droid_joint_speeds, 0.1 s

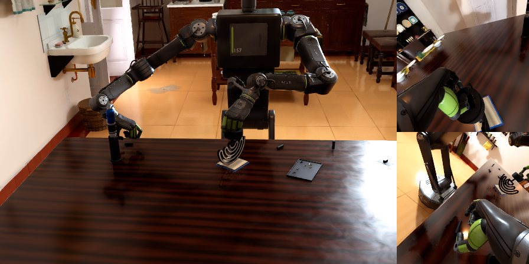R joints 18 58 -13 52 89 -102 -123, 320 -526 24, -7 -1 -100, -16 99 0, 28, tips 16 17 107, 16 77 107, 6 44 74, -10 40 66, -21 39 60. L joints 57 18 -71 95 39 -60 44, 503 -72 146, 0 -19 -98, -84 53 -10, 4, tips 17 -33 106, 18 -61 108, 6 -44 66, -10 -42 59, -22 -40 54. Torso joints 453. Base. Camera 2046 0 828, -91 -11 -40, -11 99 -4

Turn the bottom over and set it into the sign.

[0.00, 0.00, 0.00, 0.00, 0.00, 0.00, 0.00, 0.71, 0.000, 0.000, 0.000, 0.000, 0.000, 0.000, 0.000, 0.000, 0.000, 0.000, 0.000, 0.000, 0.000, 0.000, 0.000, -0.01, 0.02, 0.00, 0.03, 0.00, -0.01, 0.01, 1.00, 0.000, 0.000, 0.000, 0.000, 0.000, 0.000, 0.000, 0.000, 0.000, 0.000, 0.000, 0.000, 0.000, 0.000, 0.000, 0.000, 0.000, 0.000, 0.00]
